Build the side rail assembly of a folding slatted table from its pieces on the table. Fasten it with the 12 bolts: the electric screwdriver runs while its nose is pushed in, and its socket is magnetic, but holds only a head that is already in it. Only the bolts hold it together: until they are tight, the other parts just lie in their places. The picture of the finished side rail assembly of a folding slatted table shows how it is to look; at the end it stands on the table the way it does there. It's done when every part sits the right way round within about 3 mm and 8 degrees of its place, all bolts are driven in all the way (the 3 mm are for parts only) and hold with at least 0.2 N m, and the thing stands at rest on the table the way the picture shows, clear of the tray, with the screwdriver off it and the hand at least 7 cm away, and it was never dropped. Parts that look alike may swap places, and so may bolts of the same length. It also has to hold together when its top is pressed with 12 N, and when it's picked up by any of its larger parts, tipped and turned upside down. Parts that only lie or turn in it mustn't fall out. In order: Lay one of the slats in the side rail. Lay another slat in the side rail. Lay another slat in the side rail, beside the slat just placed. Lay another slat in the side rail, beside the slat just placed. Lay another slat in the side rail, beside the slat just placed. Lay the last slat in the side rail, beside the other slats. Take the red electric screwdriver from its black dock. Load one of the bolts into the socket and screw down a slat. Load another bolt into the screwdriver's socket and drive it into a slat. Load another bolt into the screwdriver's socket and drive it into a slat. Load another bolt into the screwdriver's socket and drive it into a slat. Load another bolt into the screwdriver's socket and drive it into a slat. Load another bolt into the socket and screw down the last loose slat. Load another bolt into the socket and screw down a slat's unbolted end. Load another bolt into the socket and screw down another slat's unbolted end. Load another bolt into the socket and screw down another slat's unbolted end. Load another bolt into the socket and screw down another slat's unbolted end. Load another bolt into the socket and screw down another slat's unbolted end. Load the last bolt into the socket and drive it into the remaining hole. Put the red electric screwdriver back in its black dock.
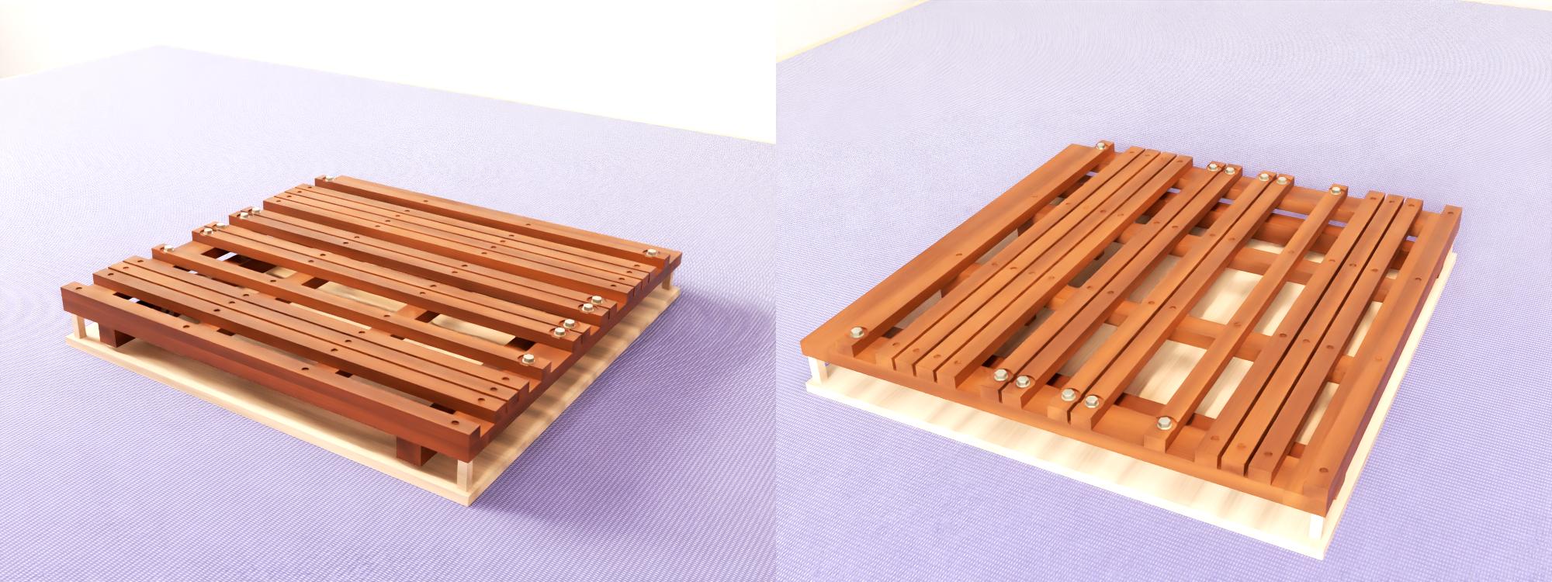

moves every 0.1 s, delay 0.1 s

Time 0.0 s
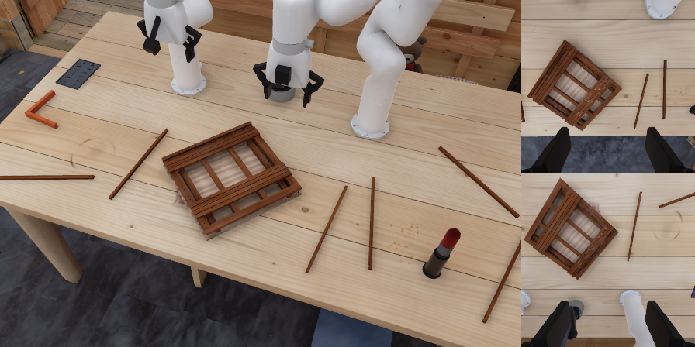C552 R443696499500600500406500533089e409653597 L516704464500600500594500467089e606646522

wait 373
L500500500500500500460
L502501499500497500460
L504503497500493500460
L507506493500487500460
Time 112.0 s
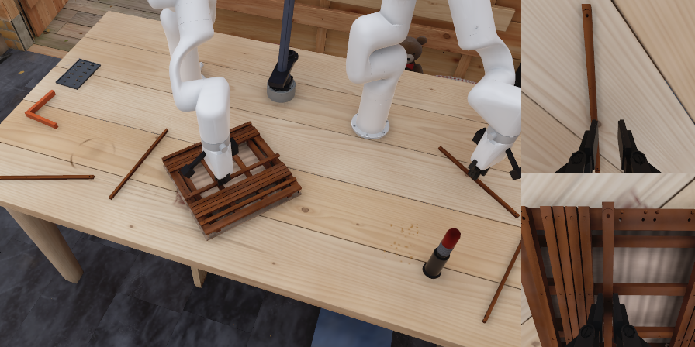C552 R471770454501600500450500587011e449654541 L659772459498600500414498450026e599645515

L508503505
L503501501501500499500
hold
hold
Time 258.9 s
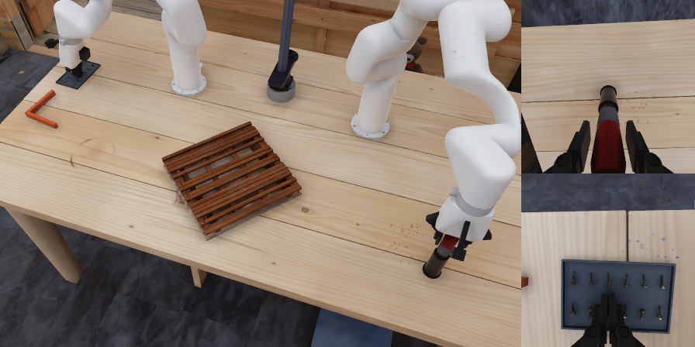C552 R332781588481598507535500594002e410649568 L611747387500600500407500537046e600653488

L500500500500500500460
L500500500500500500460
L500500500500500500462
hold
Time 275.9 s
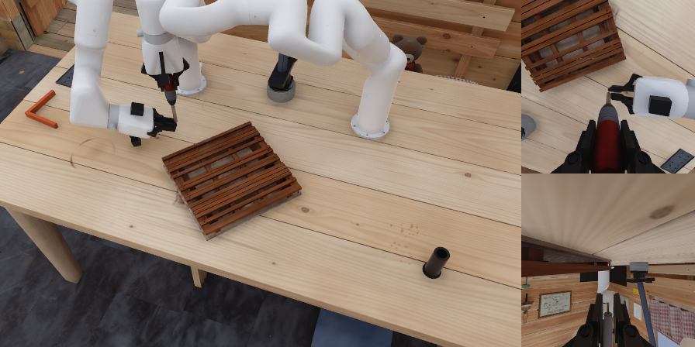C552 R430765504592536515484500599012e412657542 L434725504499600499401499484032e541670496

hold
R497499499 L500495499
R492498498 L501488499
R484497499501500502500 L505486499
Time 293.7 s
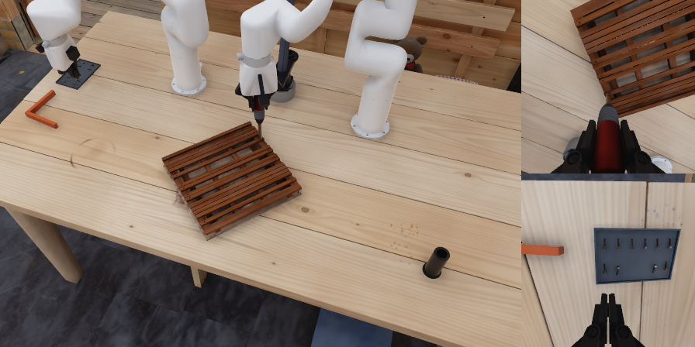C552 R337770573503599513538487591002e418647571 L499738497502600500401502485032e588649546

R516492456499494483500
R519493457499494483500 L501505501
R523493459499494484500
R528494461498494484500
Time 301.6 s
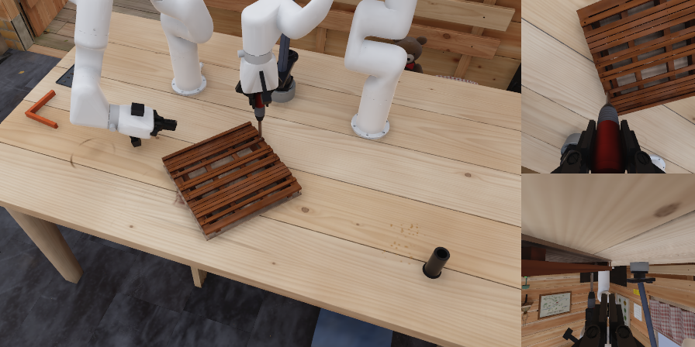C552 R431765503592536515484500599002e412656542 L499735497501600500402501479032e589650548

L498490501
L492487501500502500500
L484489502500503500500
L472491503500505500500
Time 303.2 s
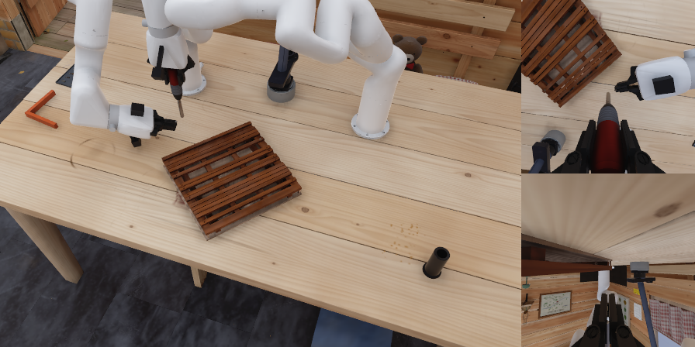C552 R431765503592536515484500599002e412657542 L438719503501600500402501519032e544667494

L490497503499502500500
hold
L499498501500501501500
hold
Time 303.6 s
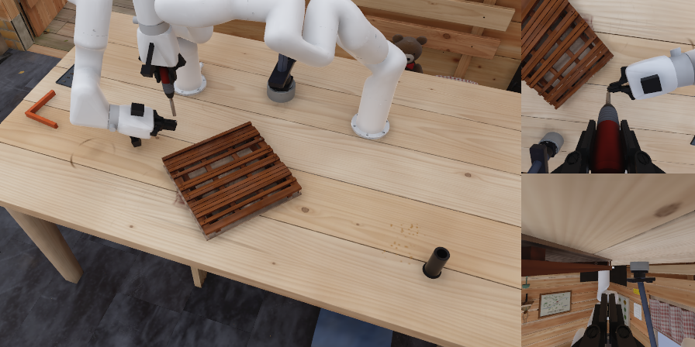C552 R431765503592536515484500599002e412657542 L434718504501600499402501521032e538672498

hold
hold
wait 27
L500500500
L500503499
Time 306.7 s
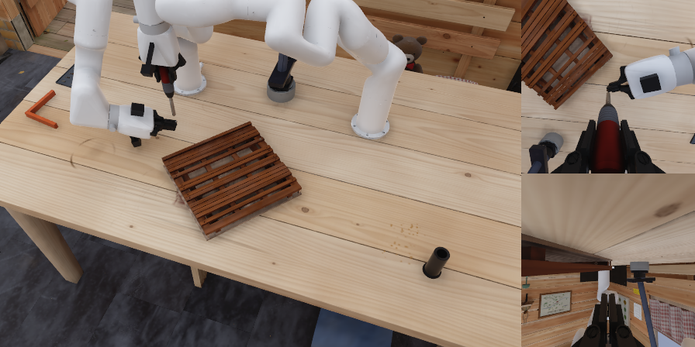C552 R431765503592536515484500599002e412657542 L434718504500600499402500522032e538672498

L501507498
L501510498501500499500
L500510499
L500508500
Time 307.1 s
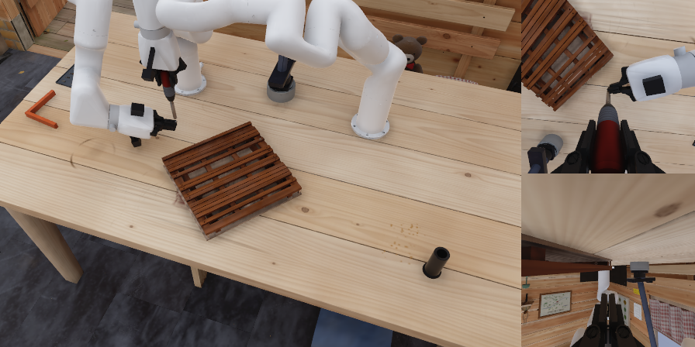C552 R431765503592536515484500599002e412657542 L434722504501600500402501522032e539672497

L500504499
L500502499
L500502500
L501502500
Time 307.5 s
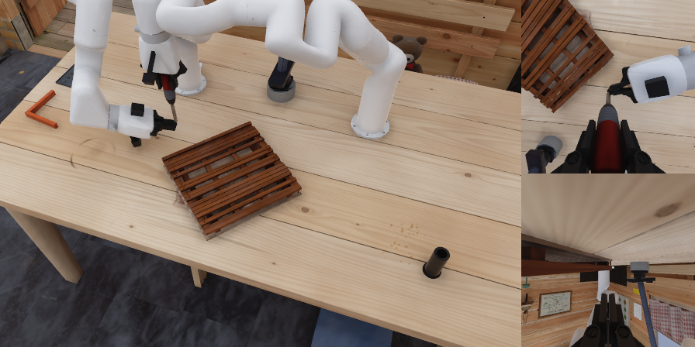C552 R431765503592536515484500599002e412657542 L434724504501600500402501522032e539672496

L501502500
L500501500
hold
hold
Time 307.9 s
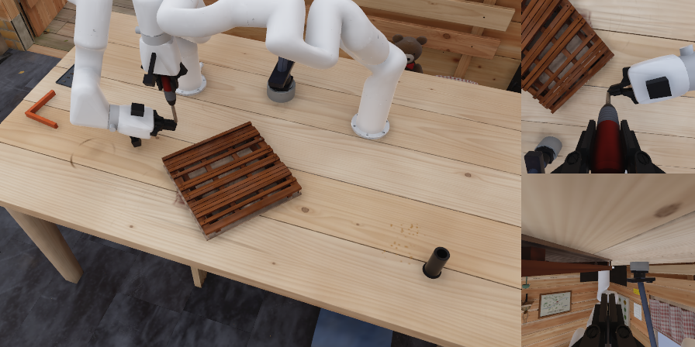C552 R431765503592536515484500599002e412657542 L434725503501600500402501522032e539672495

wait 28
R500500500500500500514
R500500500500500500506
hold
hold
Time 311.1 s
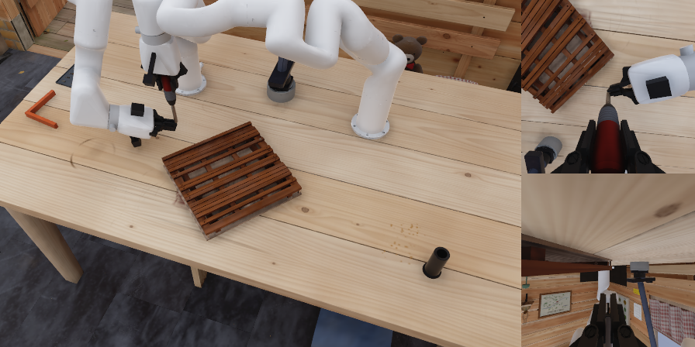C552 R431765503592536515484500599011e412657542 L434725504501600500402501522032e539672496

hold
R496499499 L500494499
R490498499 L501487499
R482498500501500502500 L505483499
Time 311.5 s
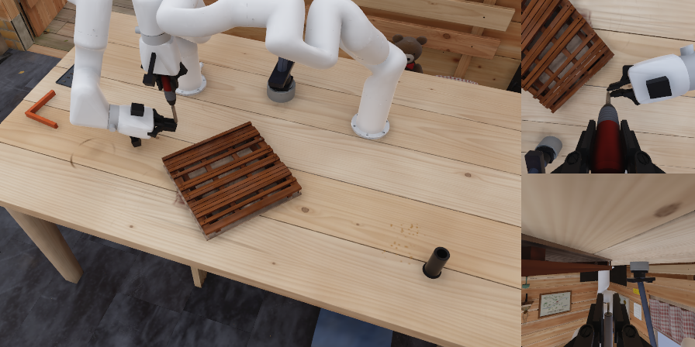C552 R430765503592536515484500599012e412657542 L434724503501600500402501522032e539672496

R476498503501501505497 L511484498e510492495
R465498508502501508500 L521486494
R452498512503501511500e499498506 L531487492
R447498515503501512507 L538489492
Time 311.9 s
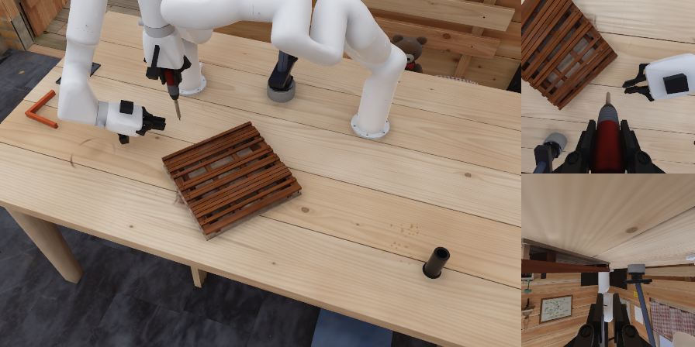C552 R419764505590542515485498599012e410656544 L439718502501600500402501522032e543668494

R447497516503502513500 L542493492
R449497518503502514500 L543496491
R449496519503502515500 L544497490500500500500
R453498519503502514500 L543500491e543476525
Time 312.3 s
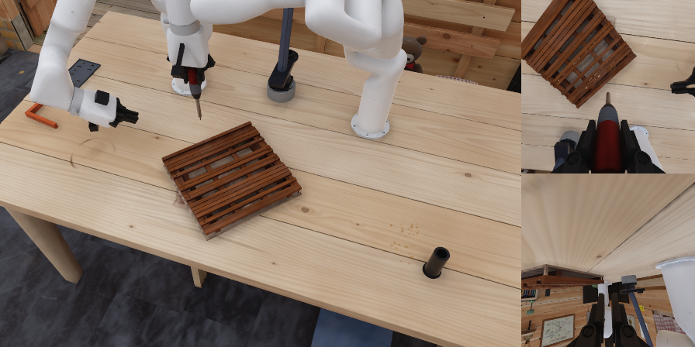C552 R397763512581557514489491599009e410655547 L456715498500600500402500522032e563655494

R455500519503502513500 L543503491
R456501520503502513500 L542509491e523483588
R460502521503503512500 L537513492e507496602
R462501521502503513500 L536512490
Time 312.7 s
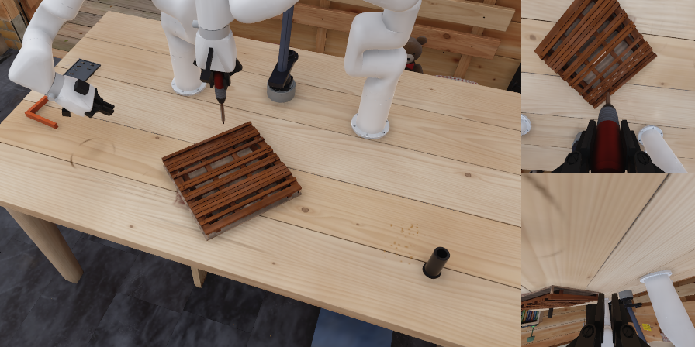C552 R377763520569571514495485599009e409654550 L474717495501600500403501523032e578646517

R462502523502503513500 L540514486
R458502526502503515500 L545518489
R458503530502504516500 L543521492
R461503530502504516500 L537520492
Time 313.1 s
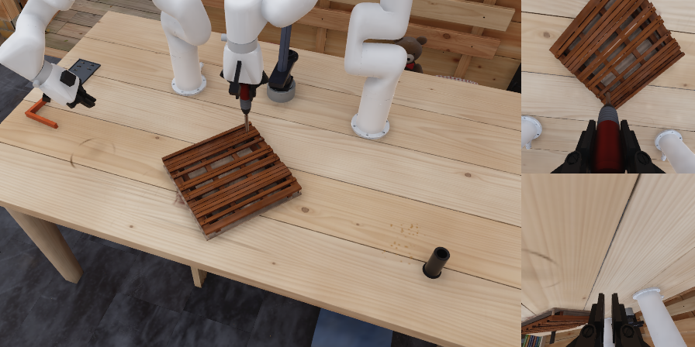C552 R359763531554583513504482598009e408653554 L492724491500600500403500523032e583649544

R463506533502504516500 L527516495
R467507531501504516500 L515509496
R468507534501505516500 L508504498
R471508535500504516500 L503501499
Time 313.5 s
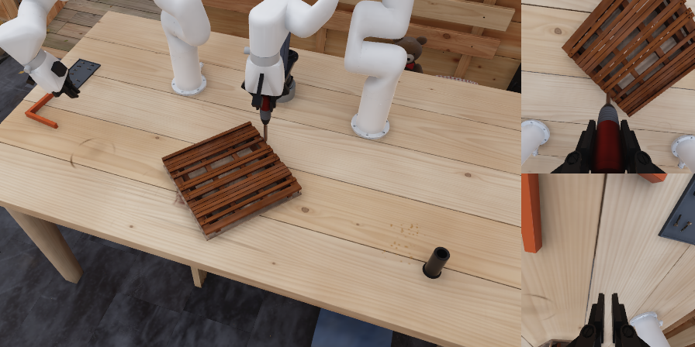C552 R343765544535593513514482597009e409651558 L504731488501600500403501523032e588651551

R474510536500504516500
R476511536500505516500
R478512536500505516500
R480512539499505516500
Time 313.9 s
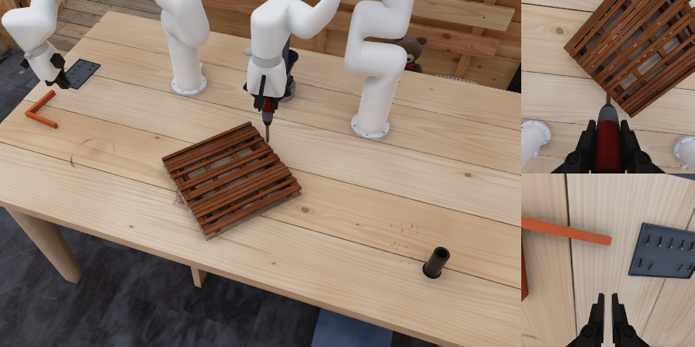C552 R331769559514598511525486596009e410650562 L504731488501600500403501522032e588651552

R483512539498505516500
R485513542499505516500
R488513538499504514500
R492511531499503511500
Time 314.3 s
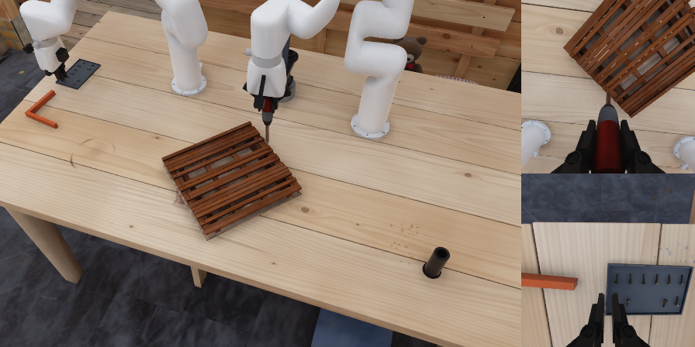C552 R322774576492599509534494594009e409650565 L504731488501600500403501522032e588651552

R496508521499502508500
R499505511499501505500
R500502504
R500501501
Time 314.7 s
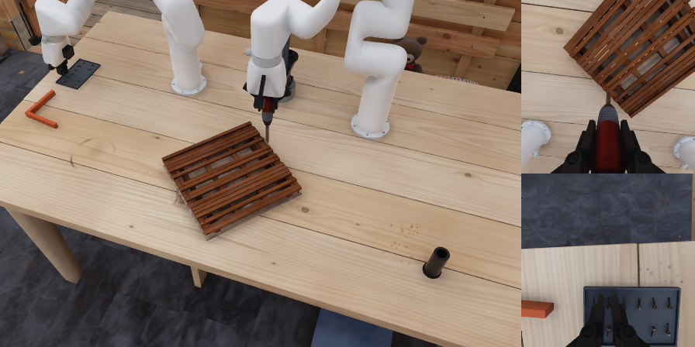C552 R320777586481598508538500593009e406651567 L504731488501600500403501522032e588651552

hold
hold
hold
hold
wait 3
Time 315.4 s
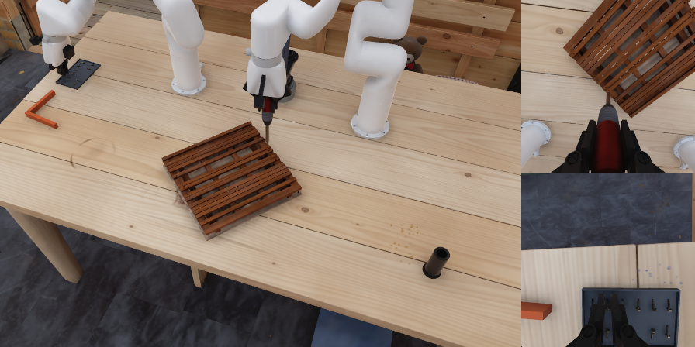C552 R320777586480598508538500593009e406651567 L504731488501600500403501522032e588651552

hold
hold
hold
hold
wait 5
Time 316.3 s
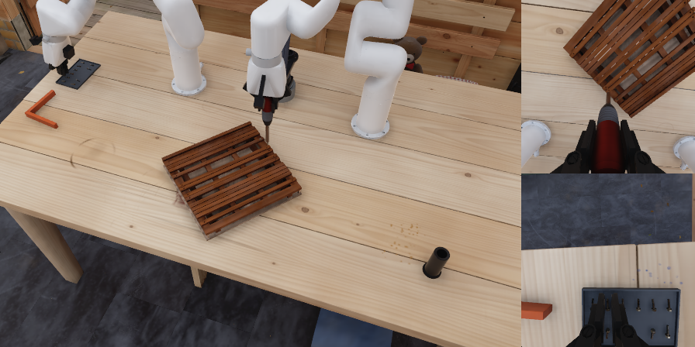C552 R320777586480598508538500593009e406651567 L504731488501600500403501522032e588651552

hold
hold
hold
hold
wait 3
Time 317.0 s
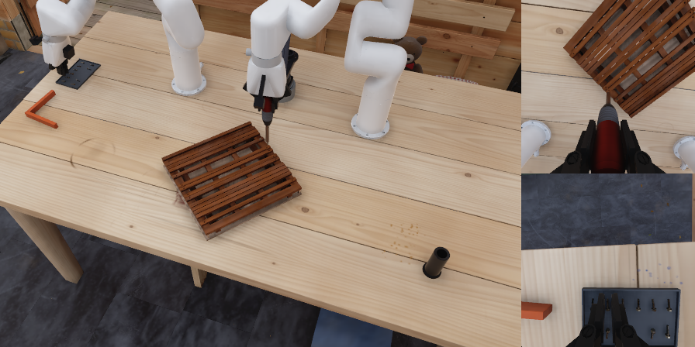C552 R320777586480598508538500593009e406651567 L504731488501600500403501522032e588651552

hold
hold
hold
hold
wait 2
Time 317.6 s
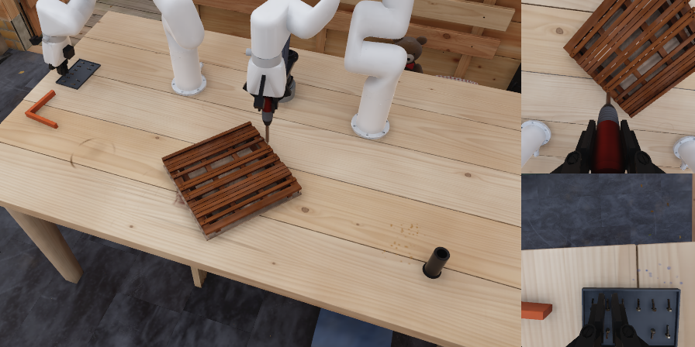C552 R320777586480598508538500593009e406651567 L504731488501600500403501522032e588651552

hold
hold
hold
hold
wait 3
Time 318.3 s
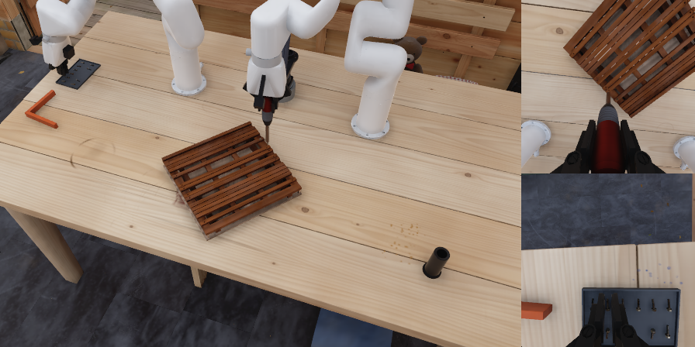C552 R320777586480598508538500593009e406651567 L504731488501600500403501522032e588651552

hold
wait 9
L500500500
R501502500 L499501500
R501505500500499501500 L499503500e497501502
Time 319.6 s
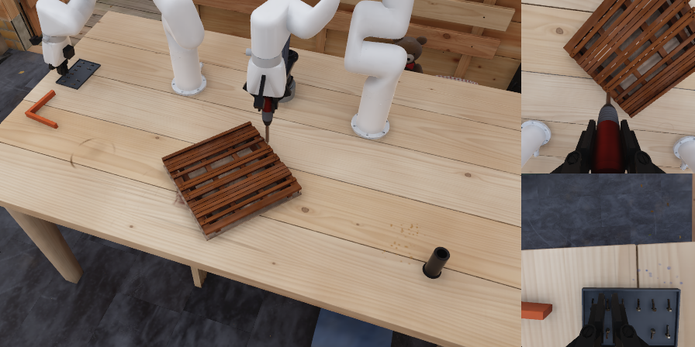C552 R320777586480598508538500593009e406651567 L504731488501600500403501522032e588651552

R501508499500498501500e495502504 L499505500499500499500
R500507499 L499505501
R500506499500499500500 L499504501
R500504499e497501504 L499503500
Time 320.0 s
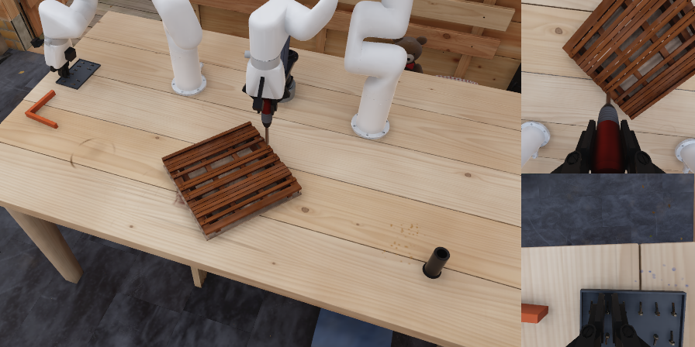C552 R320780586479597508536500593009e404652568 L504734488502600499403502522032e587652552

R499502500 L500503500
R499500500500500500491 L500502500
L500501500
L500502500
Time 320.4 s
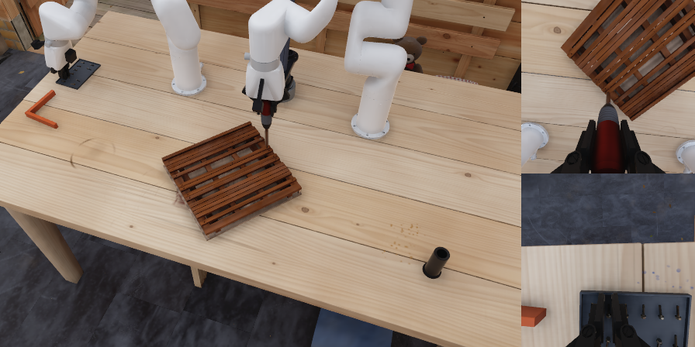C552 R320781586479598508536500593009e403652569 L504735488502600499403502522032e586651551

hold
hold
hold
hold
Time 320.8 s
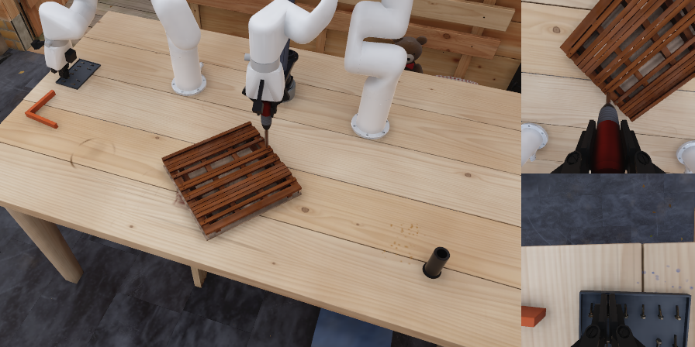C552 R320781586479598508536500593002e403652569 L504736488502600499403502522032e586651551

hold
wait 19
L500501500
L500503500
L500504500
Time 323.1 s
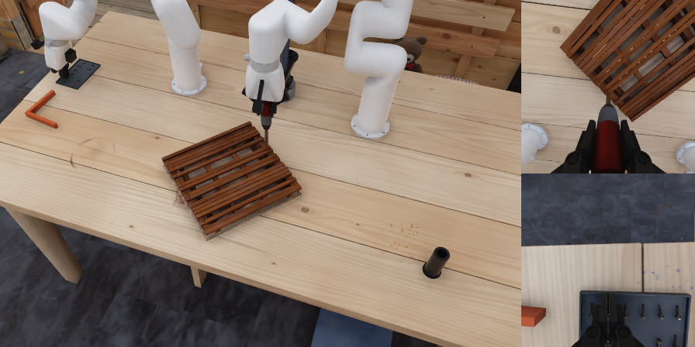C552 R320781586479598508536500593002e403652569 L504736488502600499403502522032e586651551

L500503500
L500502500
L500503500
L501504500
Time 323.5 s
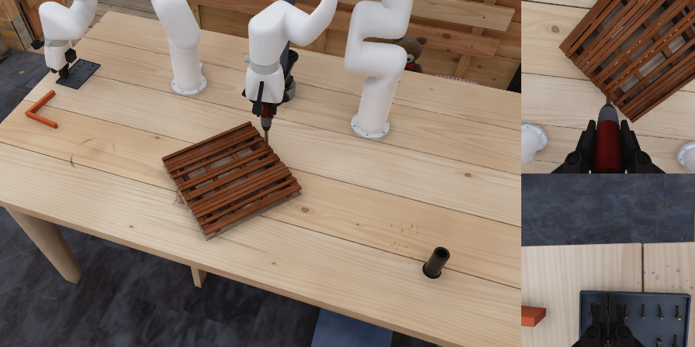C552 R320781586479598508536500593002e403652569 L503737488502600499403502522032e586651551

L501504500
L501504500
hold
hold
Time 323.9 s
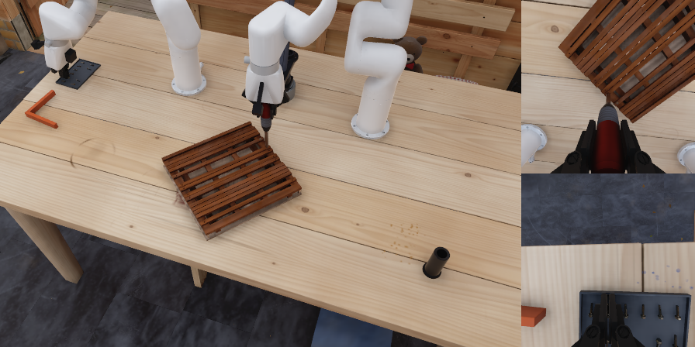C552 R320781586479598508536500593002e403652569 L503737488502600499403502522032e586651550

hold
Le507495490
L501504501
L501505500
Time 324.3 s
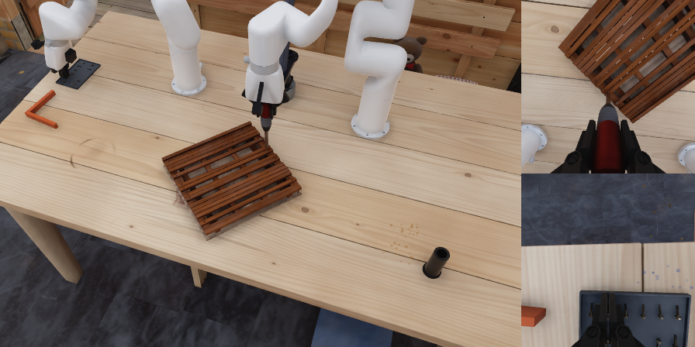C552 R320781586479598508536500593002e403652569 L503737488502600499403502523032e587650549

R500498500
R500493500
R501488498e511495507
R502485494500499498500 L501505500
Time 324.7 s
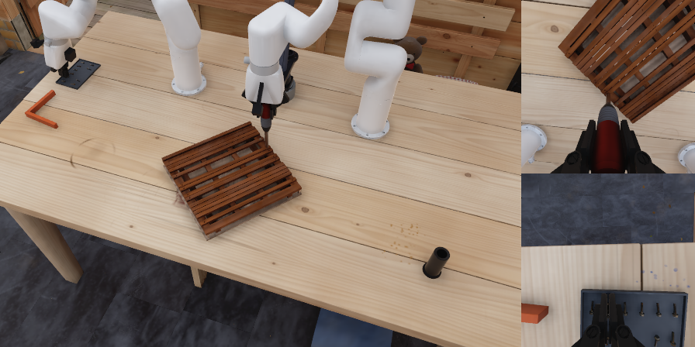C552 R320779586479597508536500593002e404651569 L503738488502600499403502523032e587650548

R503485488500498496500
R504487477501497492500
R509490469502497489500
R513489460502496486500
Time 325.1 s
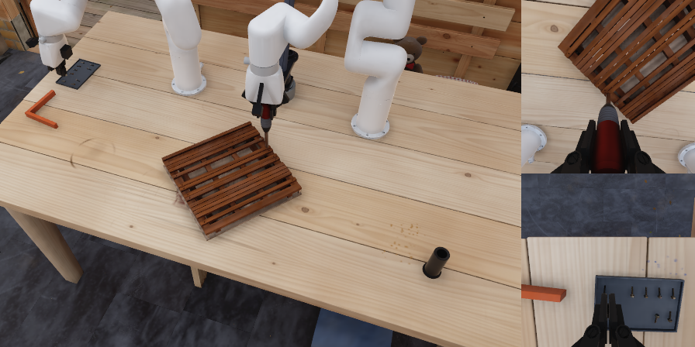C552 R322774579487599508533497594002e410649570 L503738488502600499403502523032e587650547

R516489459501496485500 L501505501
R518489458501495484500
R521490461501495484500
R524491460500495484500
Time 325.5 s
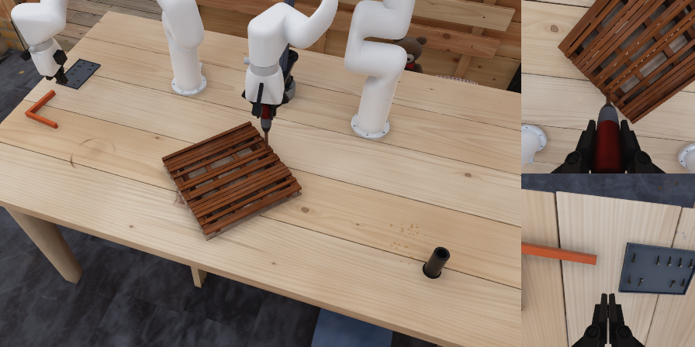C552 R329769562507599510525489596002e411649568 L503738488502600499403502523032e587650547

R526494463500496484500
R529494463500495483500 L501505500
R531494464500495484500
R533494466499496484500
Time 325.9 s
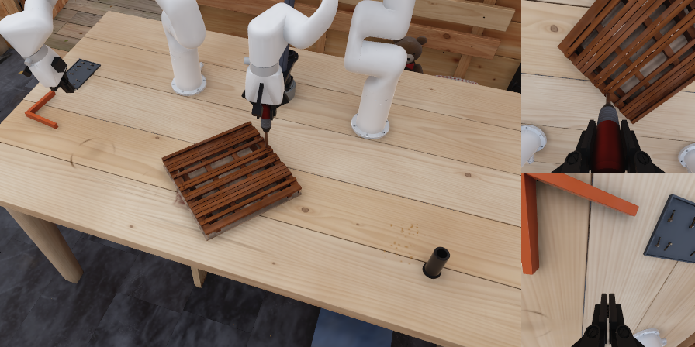C552 R340766546528595512515483598002e410650564 L503738488502600499403502523032e587650547

R537495467499496484500
R539496468499496484500 L501505501
R541497469498496484500
R542498471498496484500
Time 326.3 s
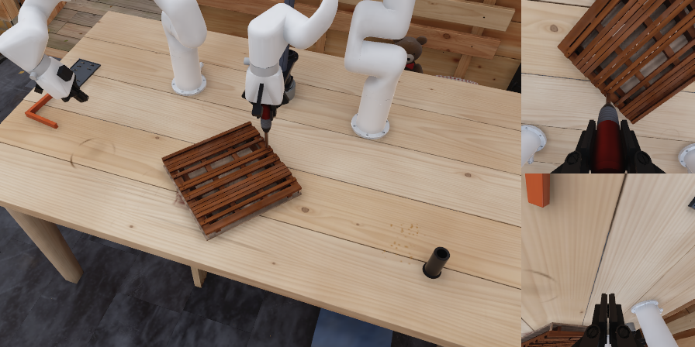C552 R356764533548587513505482598002e409651560 L503739488502600499403502522032e587650547

R545498472498496484500
R548499473498496484500 L501505500
R550499475497497484500
R551500477497497484500
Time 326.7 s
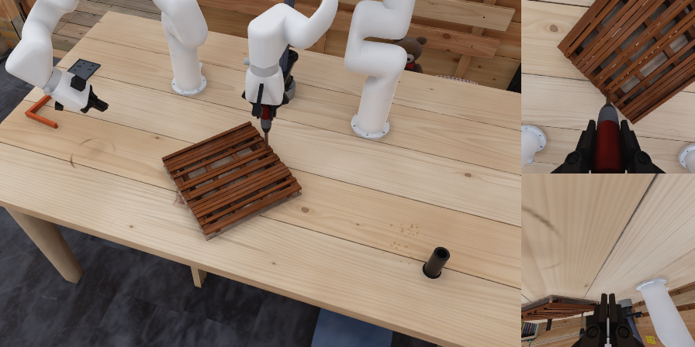C552 R376762521565575515495485599002e408652557 L503739488502600499403502523032e587650547

R553501478497498484500
R552502479498498485500 L501505501
R552503482498498486500
R551503484497498487500
